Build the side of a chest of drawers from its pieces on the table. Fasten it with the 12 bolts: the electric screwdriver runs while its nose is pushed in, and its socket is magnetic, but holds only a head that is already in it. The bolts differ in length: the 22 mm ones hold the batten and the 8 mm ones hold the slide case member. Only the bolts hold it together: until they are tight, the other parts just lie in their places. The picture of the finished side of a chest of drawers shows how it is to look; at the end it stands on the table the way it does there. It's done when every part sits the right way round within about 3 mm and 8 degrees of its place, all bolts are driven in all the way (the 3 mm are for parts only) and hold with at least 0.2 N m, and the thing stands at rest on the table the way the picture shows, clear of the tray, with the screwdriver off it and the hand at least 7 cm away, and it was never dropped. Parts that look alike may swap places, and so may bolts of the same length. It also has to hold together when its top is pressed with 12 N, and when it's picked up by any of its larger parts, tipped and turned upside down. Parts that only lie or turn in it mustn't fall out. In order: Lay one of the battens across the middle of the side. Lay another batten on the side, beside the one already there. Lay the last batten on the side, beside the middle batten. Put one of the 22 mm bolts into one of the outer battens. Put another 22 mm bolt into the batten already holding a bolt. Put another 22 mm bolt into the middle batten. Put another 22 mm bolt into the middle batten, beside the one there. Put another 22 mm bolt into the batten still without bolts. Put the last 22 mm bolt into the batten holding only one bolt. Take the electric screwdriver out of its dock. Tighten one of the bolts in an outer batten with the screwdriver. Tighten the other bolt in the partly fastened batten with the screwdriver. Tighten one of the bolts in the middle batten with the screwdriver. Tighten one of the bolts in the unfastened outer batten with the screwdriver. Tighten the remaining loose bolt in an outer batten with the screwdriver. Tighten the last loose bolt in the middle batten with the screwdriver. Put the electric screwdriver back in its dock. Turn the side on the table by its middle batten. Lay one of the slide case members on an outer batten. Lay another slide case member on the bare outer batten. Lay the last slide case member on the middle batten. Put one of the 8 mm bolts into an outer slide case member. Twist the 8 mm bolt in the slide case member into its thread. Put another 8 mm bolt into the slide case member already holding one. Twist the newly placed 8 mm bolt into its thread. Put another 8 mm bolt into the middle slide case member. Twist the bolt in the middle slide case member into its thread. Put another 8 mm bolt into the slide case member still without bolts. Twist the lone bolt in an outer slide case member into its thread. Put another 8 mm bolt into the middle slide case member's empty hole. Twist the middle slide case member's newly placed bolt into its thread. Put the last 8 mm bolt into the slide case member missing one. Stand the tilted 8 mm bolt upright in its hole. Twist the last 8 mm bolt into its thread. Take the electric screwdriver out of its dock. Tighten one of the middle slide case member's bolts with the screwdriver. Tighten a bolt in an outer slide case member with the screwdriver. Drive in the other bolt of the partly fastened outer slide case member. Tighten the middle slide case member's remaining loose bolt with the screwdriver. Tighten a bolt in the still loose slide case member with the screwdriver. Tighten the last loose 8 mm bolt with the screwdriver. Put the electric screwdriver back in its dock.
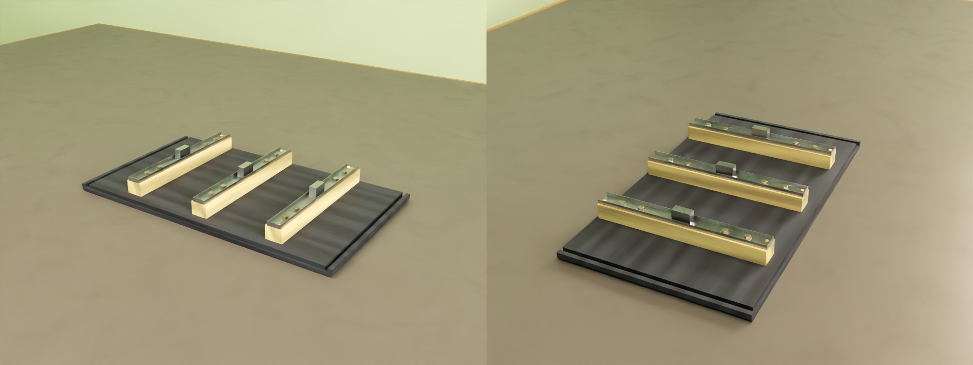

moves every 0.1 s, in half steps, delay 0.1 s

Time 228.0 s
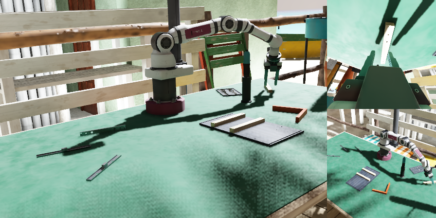C515 R635592688506590543401500515038

R490510503484500502500
R486512503480498502500
R490516503484498502500
R494518501
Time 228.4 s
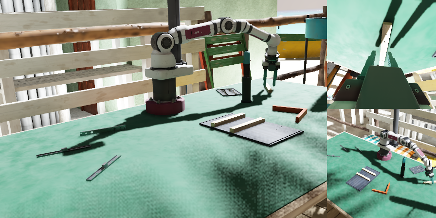C515 R633593688506593536401500515034

R498514500
hold
hold
R500500500500500500466
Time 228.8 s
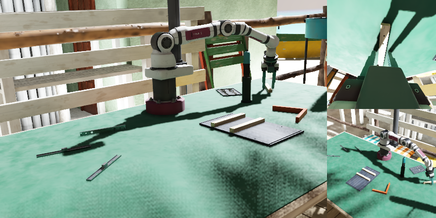C515 R632597689505595531401500514034

hold
hold
hold
hold
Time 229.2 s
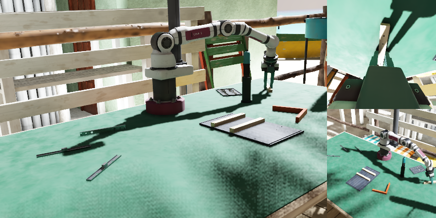C515 R632597689505595531401500514018

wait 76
R500496500
R500484500
R498468496
R492452479498502504500
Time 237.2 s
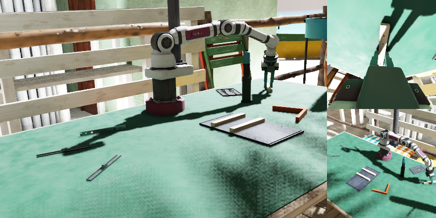C515 R632595689505595531401501514017

R487442455497504508500
R478456426495504513500
R472474404494504515500
R466482393494506515500
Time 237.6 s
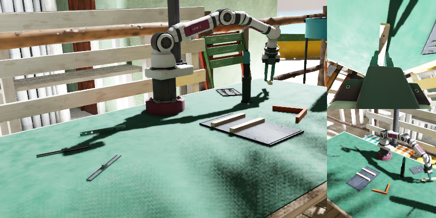C515 R630586682503595530401498516017

R464484391494508515500
R466488389496510515500
R468490389497510512500
R468492389497510510500
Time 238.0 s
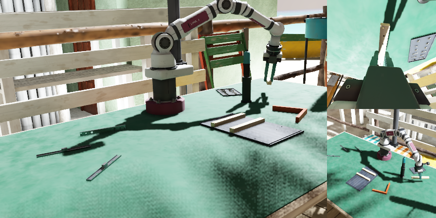C515 R623582657495596527403488523017

R468492389499512510500
R468494391499514508500
R468494393499514508500
R470496391501514506500
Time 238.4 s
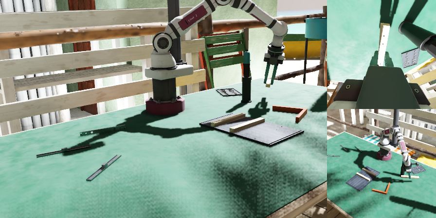C515 R616580634492595529407483531017

R470498389500516504500
R470500389500516504500
R472500388500518504500
R472500388500518502500
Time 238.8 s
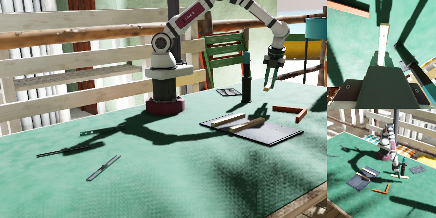C515 R610579611493595531411479542017

R470500393500518500500
R470502393500518498500
R468504393498518496500
R466506391498518496500
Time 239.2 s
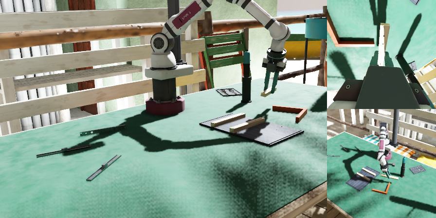C515 R603579588497594534418479553017

R466506391498518496500
R468506391497518494500
R468508391495518492500
R470512393493516493500
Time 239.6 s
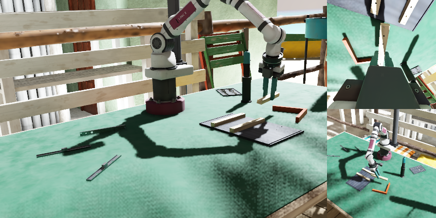C515 R597580568504594533424482562017

R472516392493516493500
R472516388493514493500
R472514386491512491500
R472512388489512491500
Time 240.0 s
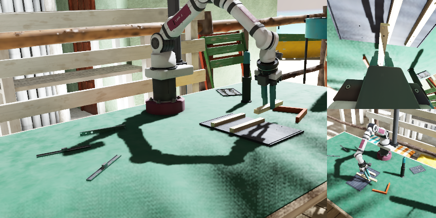C515 R591582546514595530431488571017

R473514396487512491500
R479524416489508493500
R483534439491506495500
R492538467
